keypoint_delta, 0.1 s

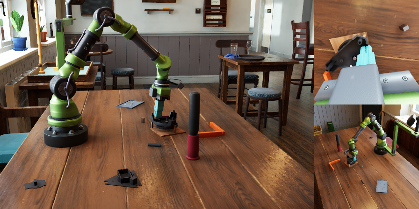R 5 423 1421, -11 99 -5, -42 0 91, 1. Camera 489, 0 26 97, 100 0 0

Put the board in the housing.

R501504500497499504501499496
